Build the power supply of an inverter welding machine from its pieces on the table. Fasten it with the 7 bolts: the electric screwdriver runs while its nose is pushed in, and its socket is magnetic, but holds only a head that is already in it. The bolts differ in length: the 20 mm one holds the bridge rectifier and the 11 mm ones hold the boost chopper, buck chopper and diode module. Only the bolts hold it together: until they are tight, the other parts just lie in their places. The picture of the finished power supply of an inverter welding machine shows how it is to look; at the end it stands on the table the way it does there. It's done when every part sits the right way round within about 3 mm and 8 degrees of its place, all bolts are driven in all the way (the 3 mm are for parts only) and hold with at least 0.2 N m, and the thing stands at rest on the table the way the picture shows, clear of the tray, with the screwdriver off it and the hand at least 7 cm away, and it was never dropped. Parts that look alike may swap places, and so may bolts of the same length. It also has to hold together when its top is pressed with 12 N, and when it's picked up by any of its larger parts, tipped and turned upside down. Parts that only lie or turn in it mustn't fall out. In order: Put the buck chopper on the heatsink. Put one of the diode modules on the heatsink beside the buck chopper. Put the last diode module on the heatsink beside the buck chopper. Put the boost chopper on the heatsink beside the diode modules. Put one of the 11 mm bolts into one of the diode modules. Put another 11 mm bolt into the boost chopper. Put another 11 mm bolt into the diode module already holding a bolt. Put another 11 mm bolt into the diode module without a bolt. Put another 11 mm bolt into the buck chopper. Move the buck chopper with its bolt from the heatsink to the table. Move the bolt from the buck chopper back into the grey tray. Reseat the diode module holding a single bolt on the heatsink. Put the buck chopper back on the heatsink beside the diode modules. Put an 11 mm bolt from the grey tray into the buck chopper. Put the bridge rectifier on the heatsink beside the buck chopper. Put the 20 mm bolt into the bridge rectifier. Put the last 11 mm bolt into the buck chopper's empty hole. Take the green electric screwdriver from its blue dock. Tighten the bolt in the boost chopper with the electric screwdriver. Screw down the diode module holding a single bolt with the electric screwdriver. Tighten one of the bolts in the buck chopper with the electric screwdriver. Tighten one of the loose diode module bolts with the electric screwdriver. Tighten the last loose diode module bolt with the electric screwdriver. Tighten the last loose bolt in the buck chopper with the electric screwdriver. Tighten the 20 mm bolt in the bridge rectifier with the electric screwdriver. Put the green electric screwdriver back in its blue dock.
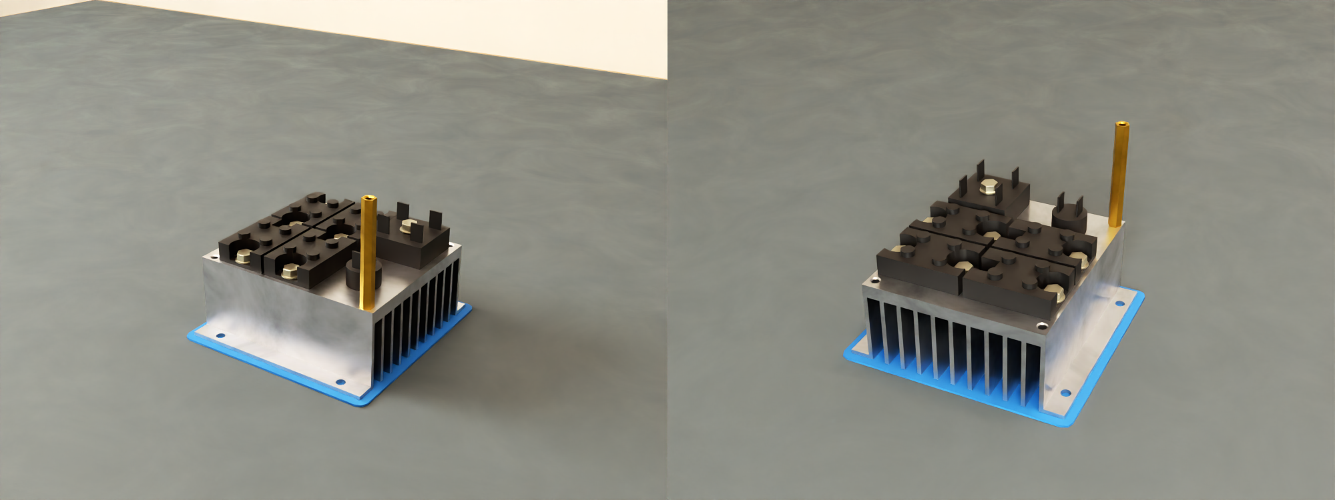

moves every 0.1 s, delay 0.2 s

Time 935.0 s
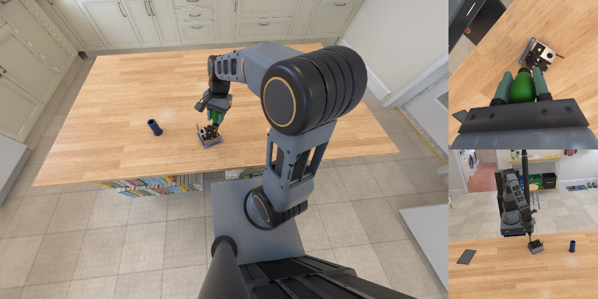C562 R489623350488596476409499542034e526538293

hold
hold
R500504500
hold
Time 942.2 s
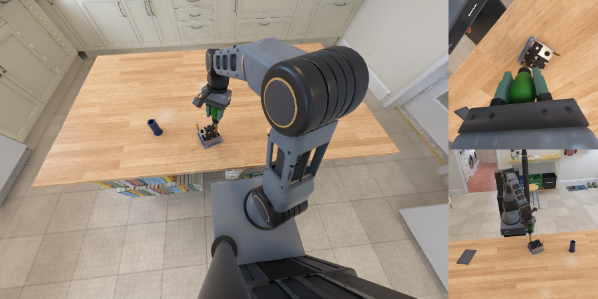C562 R488619352488596476409499542034e526537292

R496502509
R498502505
R499502502
R499503501
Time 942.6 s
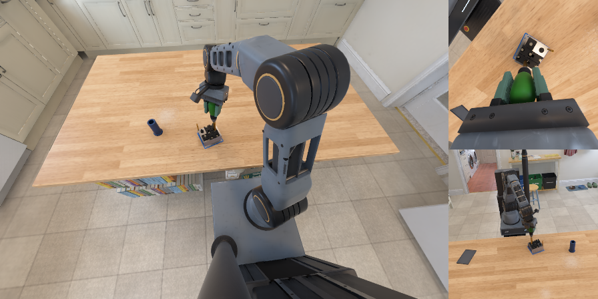C562 R486619356488596476409500542034e524539297

R500502500
R500502500
R500502500
hold
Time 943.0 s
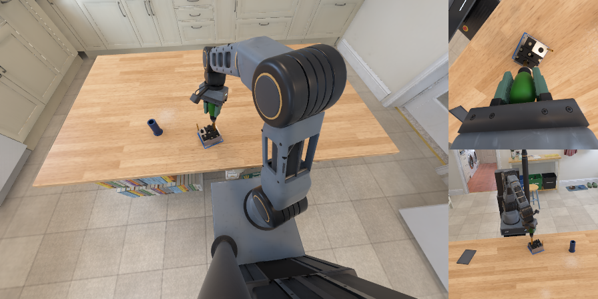C562 R485620357488596476409499542034e523540298

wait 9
R500502500
R500504500
R500505500
R500505500
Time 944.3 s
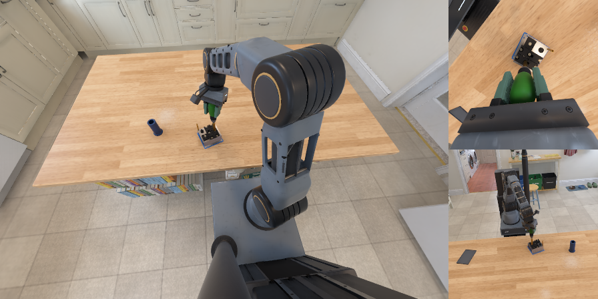C562 R485621357488596476409499542034e523540298

hold
hold
R500503500
R500503500
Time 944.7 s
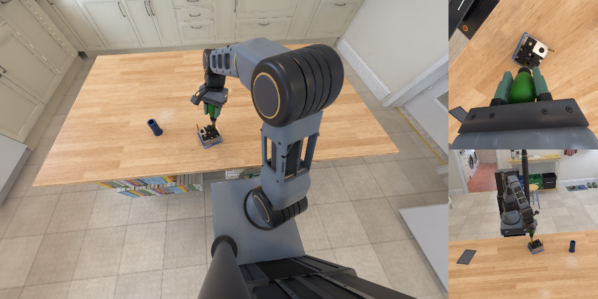C562 R485622357489596476409500542034e523540299

R500504500
hold
hold
R500504500
hold
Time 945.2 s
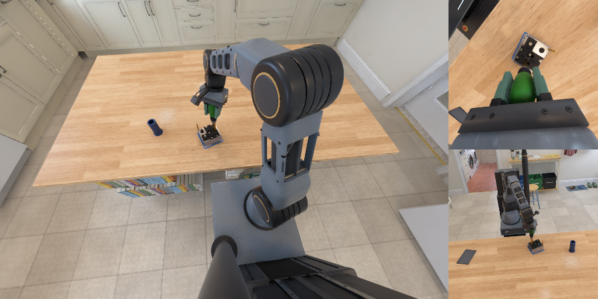C562 R485622357488596476409500542034e523540299

R500504500
hold
hold
R500504500
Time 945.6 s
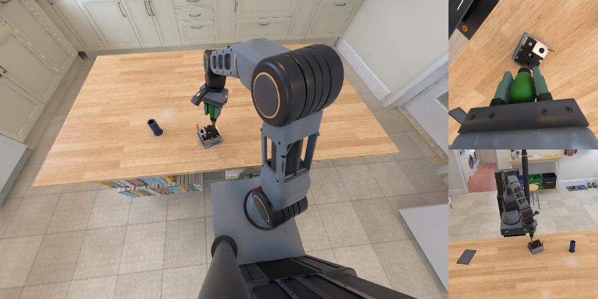C562 R485623357488596476409499542034e523540299

hold
R500504500
hold
R500504500
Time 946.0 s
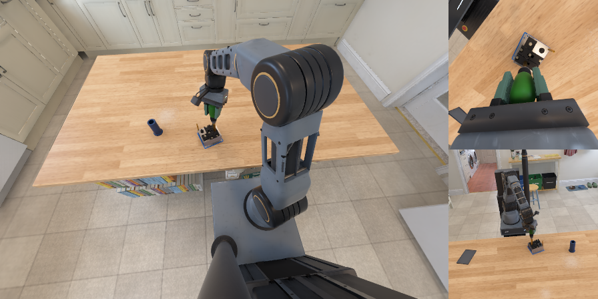C562 R485623357488596476409499542034e523540299

R500505500
hold
hold
hold
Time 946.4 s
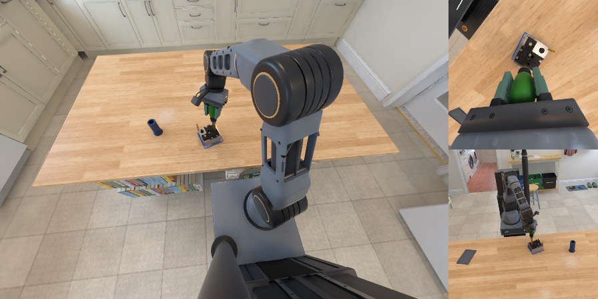C562 R485623357488596476409499542034e523540299

hold
hold
R500504500
hold
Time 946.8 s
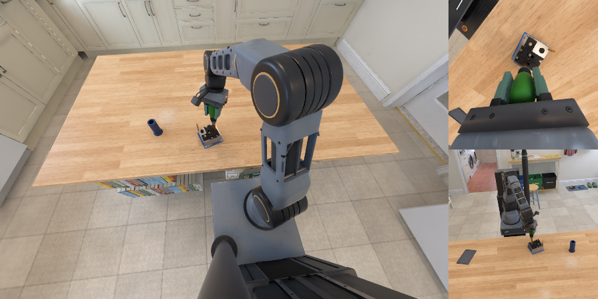C562 R485623357488596476409499542034e523540299

hold
R500504500
hold
R500505500
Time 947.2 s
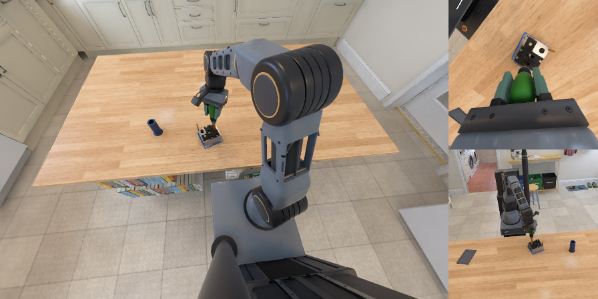C562 R485623357488596476409499542034e523540299

hold
hold
hold
hold
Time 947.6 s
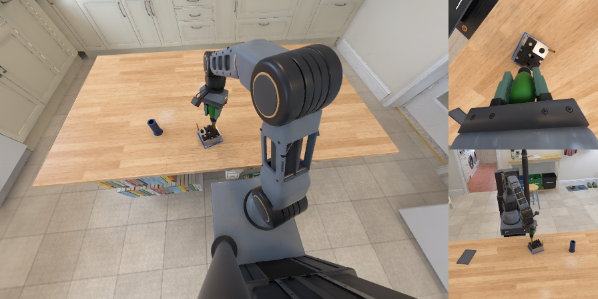C562 R485624357488596476409499542034e523540299

hold
R500504500
hold
hold
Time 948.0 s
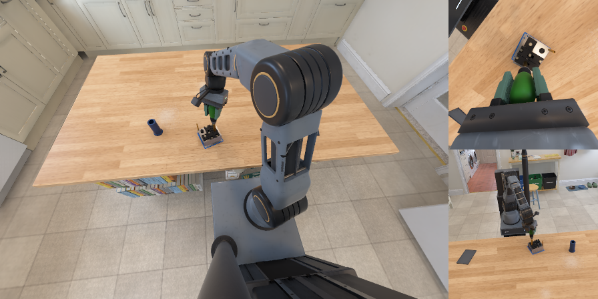C562 R485624357488596476409499541034e523540299

R500505500
hold
R500504500
hold
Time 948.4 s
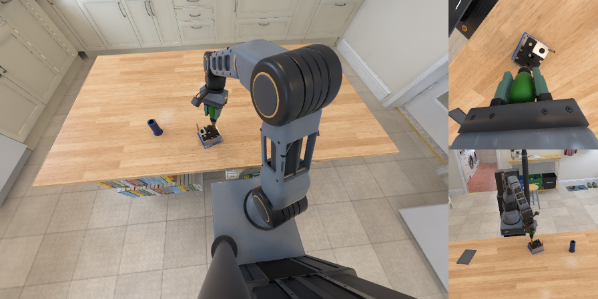C562 R485624357488596476409499542034e523540299

hold
hold
hold
hold
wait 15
